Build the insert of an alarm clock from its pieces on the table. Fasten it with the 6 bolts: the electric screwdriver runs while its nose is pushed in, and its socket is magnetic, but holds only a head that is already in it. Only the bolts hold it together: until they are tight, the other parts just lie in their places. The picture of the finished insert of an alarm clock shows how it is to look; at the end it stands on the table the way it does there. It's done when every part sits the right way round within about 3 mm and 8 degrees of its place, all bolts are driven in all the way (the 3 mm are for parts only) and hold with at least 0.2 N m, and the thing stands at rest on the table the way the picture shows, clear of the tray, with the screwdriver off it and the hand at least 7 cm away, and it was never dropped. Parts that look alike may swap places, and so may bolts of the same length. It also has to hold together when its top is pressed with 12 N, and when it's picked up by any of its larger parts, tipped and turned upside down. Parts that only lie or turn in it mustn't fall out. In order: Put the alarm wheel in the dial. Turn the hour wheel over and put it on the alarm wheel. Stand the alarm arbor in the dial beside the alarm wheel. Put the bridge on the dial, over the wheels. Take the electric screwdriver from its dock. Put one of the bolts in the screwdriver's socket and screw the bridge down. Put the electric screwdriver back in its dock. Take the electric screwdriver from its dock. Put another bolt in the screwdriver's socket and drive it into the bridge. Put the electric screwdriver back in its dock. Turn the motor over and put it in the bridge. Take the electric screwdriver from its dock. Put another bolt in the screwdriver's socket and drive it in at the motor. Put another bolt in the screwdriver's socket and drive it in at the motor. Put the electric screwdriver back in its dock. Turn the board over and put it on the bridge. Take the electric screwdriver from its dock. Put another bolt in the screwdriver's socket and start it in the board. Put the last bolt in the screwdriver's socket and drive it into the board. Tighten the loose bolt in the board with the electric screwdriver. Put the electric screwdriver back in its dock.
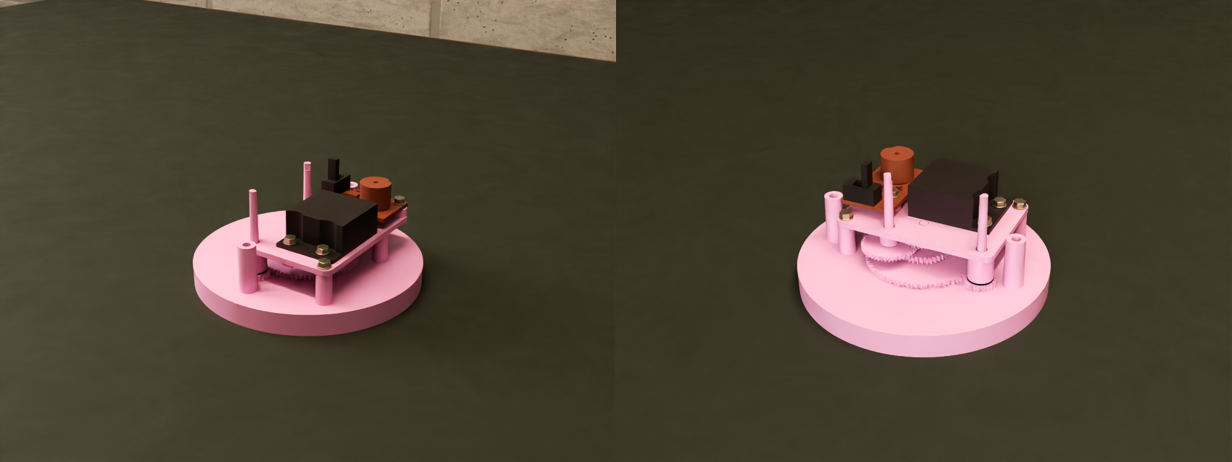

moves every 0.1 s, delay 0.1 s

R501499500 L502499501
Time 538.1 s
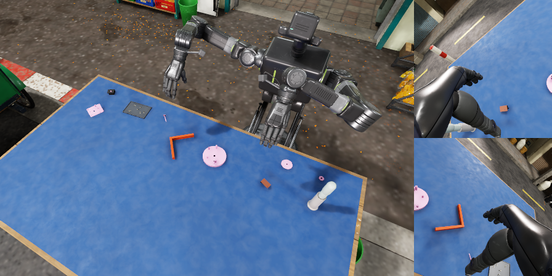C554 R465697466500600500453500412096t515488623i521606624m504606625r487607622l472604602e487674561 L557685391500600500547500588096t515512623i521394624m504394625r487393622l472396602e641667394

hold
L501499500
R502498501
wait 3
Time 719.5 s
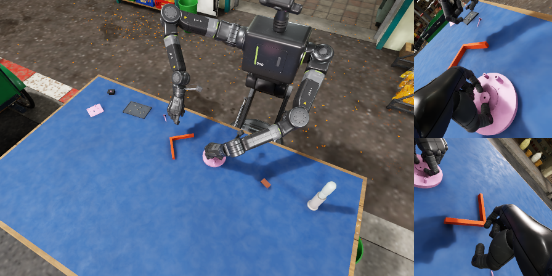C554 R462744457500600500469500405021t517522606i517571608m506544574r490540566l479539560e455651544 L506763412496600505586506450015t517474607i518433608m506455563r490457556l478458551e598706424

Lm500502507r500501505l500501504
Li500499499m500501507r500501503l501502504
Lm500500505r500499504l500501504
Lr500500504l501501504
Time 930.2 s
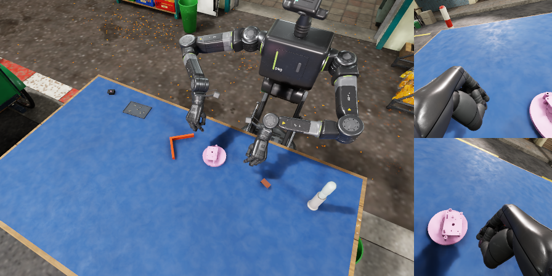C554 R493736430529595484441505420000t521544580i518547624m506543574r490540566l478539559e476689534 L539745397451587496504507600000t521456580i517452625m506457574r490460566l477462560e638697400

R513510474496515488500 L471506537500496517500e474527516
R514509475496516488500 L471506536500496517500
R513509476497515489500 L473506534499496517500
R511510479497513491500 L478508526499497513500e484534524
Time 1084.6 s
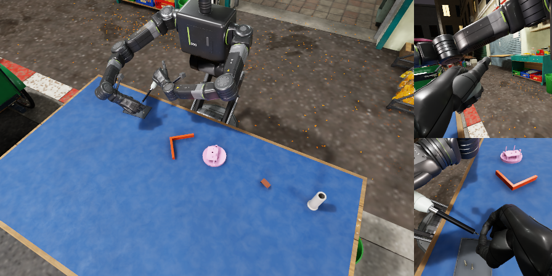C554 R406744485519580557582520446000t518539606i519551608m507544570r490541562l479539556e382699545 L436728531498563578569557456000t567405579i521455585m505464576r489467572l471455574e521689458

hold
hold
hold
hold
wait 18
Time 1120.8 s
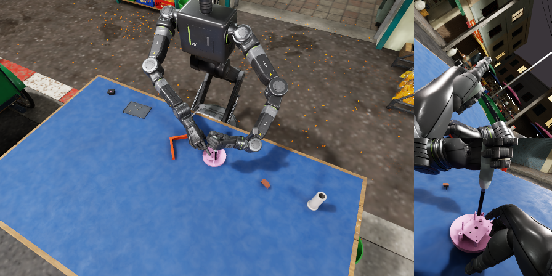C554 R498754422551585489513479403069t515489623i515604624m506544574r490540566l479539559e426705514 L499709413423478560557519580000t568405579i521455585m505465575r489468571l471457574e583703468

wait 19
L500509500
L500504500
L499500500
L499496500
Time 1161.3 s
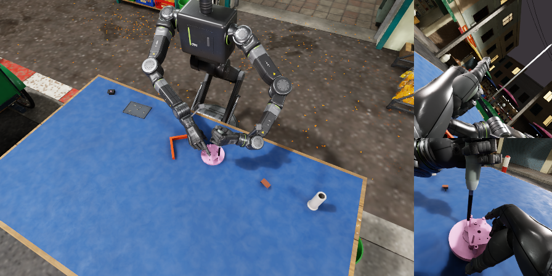C554 R498753421551585488513479403070t515490623i515604624m506544574r490540566l479539559e426705514 L503706418424477561555529578000t566405579i521460578m506470566r489475561l472458571e588703471

hold
hold
hold
hold
hold
hold
hold
hold
hold
hold
hold
hold
hold
hold
hold
hold
hold
hold
L499498501499500500500
hold
hold
Lr499496494
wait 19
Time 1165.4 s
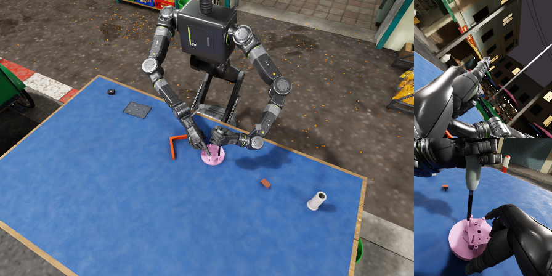C554 R498753421551585488513479403070t515490623i515604624m506544574r490540566l479539559e426705514 L503706418424477561555529578000t566405579i521460578m506470566r489475561l472458571e587703471

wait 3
L500499502i500499500m499498501r500496500l500499501
Li501488512m499487523r500487522l499495507
Li501471523m499462541r499465540l497480518
Li503467522m500450539r498453539l498479517
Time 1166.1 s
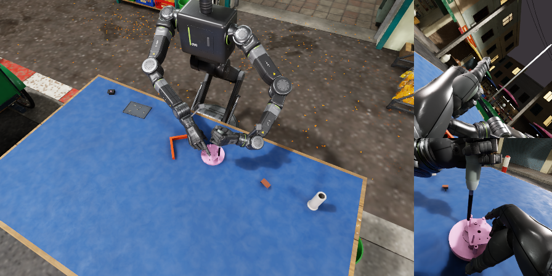C554 R498753421551585488513479403070t515490623i515604624m506544574r490540566l479539559e426705514 L503707418424478561555529578000t565405579i521453586m505464580r489470573l471455576e588703471

Li501475513m500462521r498458523l497480511
Li499487505m500482506r499478507l498490504
Li500493502m500492501r499490501l499495501
Li500496501r500497500
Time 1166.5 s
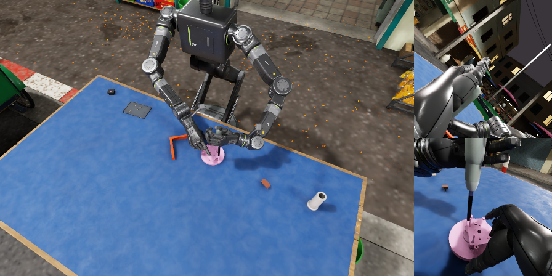C554 R498753421551585488513479403070t515490623i515604624m506544574r490540566l479539559e426705514 L503706418424478562555529578000t565404579i523423604m505420611r487424606l469432591e587703471

hold
hold
L500499501501501500500
L501499500503501499500
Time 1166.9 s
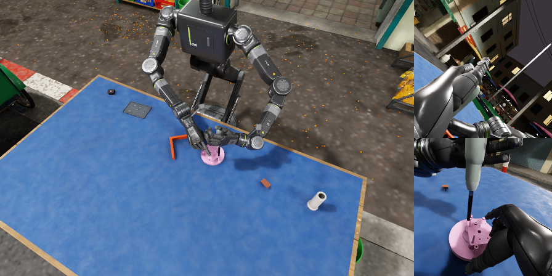C554 R498753421551585488513479403070t515490623i515604624m506544574r490540566l479539559e426705514 L503706418424478562555529578000t565404579i523420605m505416611r487422606l468431591e587703471

L502500500504501498500
L503500499505500497500
L503500499505500496500
L503500499506501496500
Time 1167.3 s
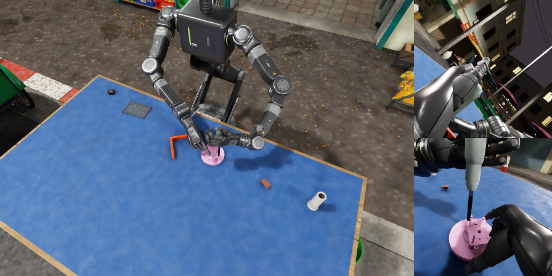C554 R498753421551585488513479403070t515490623i515604624m506544574r490540566l479539559e426705514 L504707417424476561557522579000t565404579i523420605m505416611r487422606l468431591e589702471

L503501499506501496500
L503501499506501496500
L503500500505501497500
L502499502504501498500
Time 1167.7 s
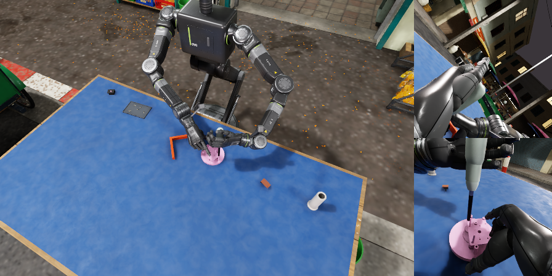C554 R498753421551585488513479403070t515490623i515604624m506544574r490540566l479539559e426705514 L505708416424475560559512580000t565404579i523420605m505416611r487422606l468431591e590701471

L501499504
L500499506501500499500
L499499508
L498499509
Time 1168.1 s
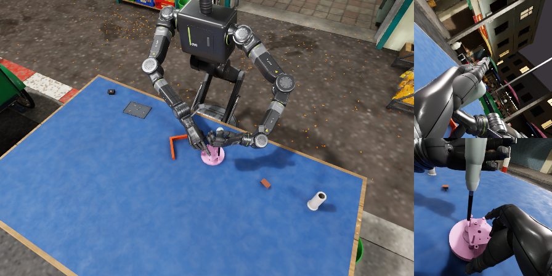C554 R498753421551585488513479403070t515490623i515604624m506544574r490540566l479539559e426705514 L506708417424475560560508580000t565404579i523420605m505416611r487422606l468431591e592700472

L498498507
L499498504
hold
hold
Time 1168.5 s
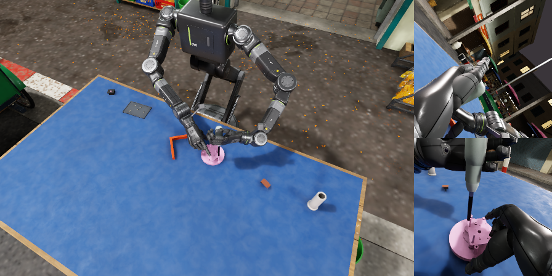C554 R498753421551585488513479403070t515490623i515604624m506544574r490540566l479539559e426705514 L505708419424475560560508580000t565404579i523420605m505416611r487422606l468431591e593699473

Li499513493m500514492r500514492l501511493
hold
Li500512492m500513492r501513492l500501500
Li500510491m500511490r501510490l499494505
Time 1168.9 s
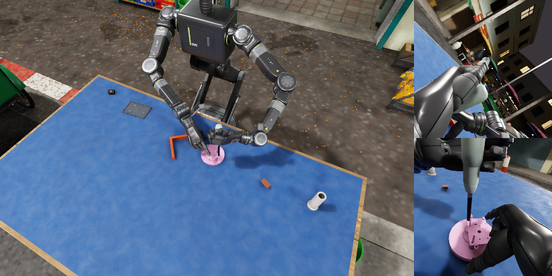C554 R498753421551585488513479403070t515490623i515604624m506544574r490540566l479539559e426705514 L505708419424475560560508580000t565404579i522431599m505429604r487434598l469441585e593699473

Li500509491m500510490r500509490
Li500508490m500509489r500508489l500497501
Li500506490m500507489r500506489
Li500506490m500507489r500506489
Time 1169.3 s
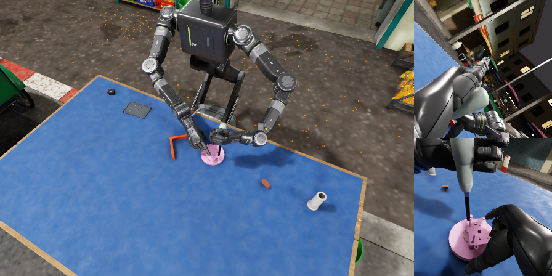C554 R498753421551585488513479403070t515490623i515604624m506544574r490540566l479539559e426705514 L505708419424475560560508580000t565404579i522442587m505441591r488445586l468434590e593699473

Li500504494m500507488r500506489
Li500499503m500507488r500506488
Lm500506488r500502497
Li500500499m500499500l500504497
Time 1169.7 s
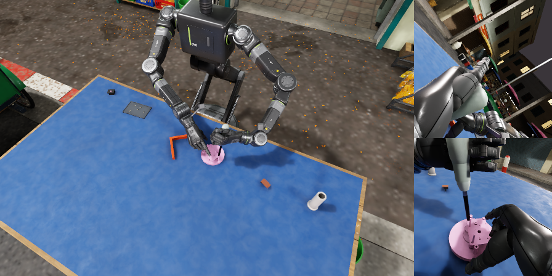C554 R498753421551585488513479403070t515490623i515604624m506544574r490540566l479539559e426705514 L505708419424475560560508580000t565404579i522446582m505450576r488453573l469434590e593699473

Li500501499m500500499r500500499
Lt499499500i500501498m500500499r500500499l501504497
Lt496498500i500501498m500500498l501504498
Lt495498500i500501497m500500498r500500498l501504497
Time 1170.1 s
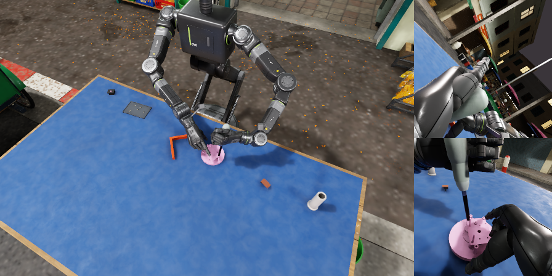C554 R498753421551585488513479403070t515490623i515604624m506544574r490540566l479539559e426705514 L505708419424475560560508580000t564404579i522446581m505450573r488452573l469438587e593699473

Lt497499500i500501497m500500498
Lt498499500i500501497m500500497r500500497l500502498
Lt502501500i500501497m500500497
Lt504502500i500501497m500500497l500501499
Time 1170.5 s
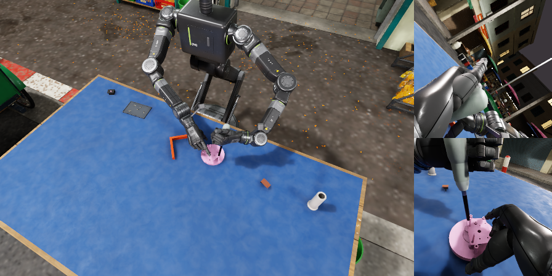C554 R498753421551585488513479403070t515490623i515604624m506544574r490540566l479539559e426705514 L505708419424475560560508580000t560402579i522447577m505450571r488452572l470442584e593699473

Li500501497m500500497l500501499
Li500501497m500500497r500500497l500501499
Li500501497m500500497l500501499
Li500501497m500500497l500501499
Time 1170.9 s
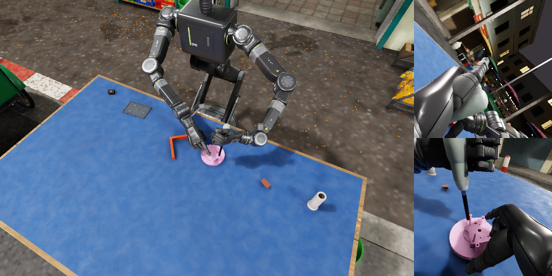C554 R498753421551585488513479403070t515490623i515604624m506544574r490540566l479539559e426705514 L505708419424475560560508580000t564404579i522448573m505450567r488452570l470443583e593699473

hold
Li500500497m500500497l500501499
Li500500497
hold
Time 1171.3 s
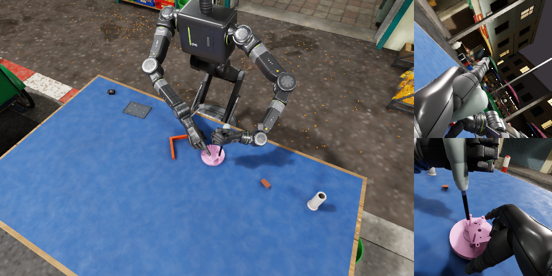C554 R498753421551585488513479403070t515490623i515604624m506544574r490540566l479539559e426705514 L505708419424475560560508580000t564404579i522449569m505450565r488452570l470444581e593700473

Li500500497m500500497r500500498l500501499
Lr500500498
Li500500498
Li500500498m500500497r500500498l501501499
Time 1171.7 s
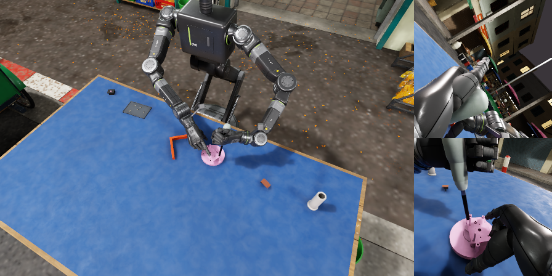C554 R498753421551585488513479403070t515490623i515604624m506544574r490540566l479539559e426705514 L505708419424475560560508580000t564404579i522449566m505451563r488452569l470445580e593699473

Li500500498r500500498
Li501500498r500500498
Lt498499500i501500498m500499497r500500498l500501499
Li500500498r500500498
Li500500498r500500498l500501499
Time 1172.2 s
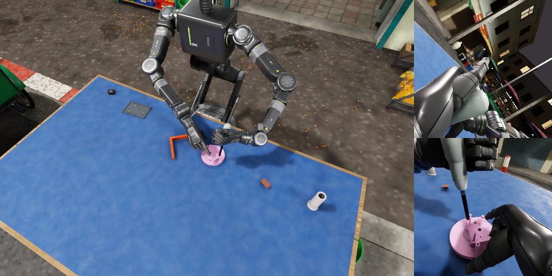C554 R498753421551585488513479403070t515490623i515604624m506544574r490540566l479539559e426705514 L505708419424475560560508580000t563404579i523450563m505452561r488452565l471447579e593699473

Li500500498m500499497r500500498l500501499
Li500500498r500500498
Li500500498r500500498l500501499
Li500500498m500499497r500500498l500501499
Li500500498r500500498l500501499
Li500500498m500499497r500500498l500501499
Li500500498m500499497r500500498l500501499
Lt498499500i500499498l500501499
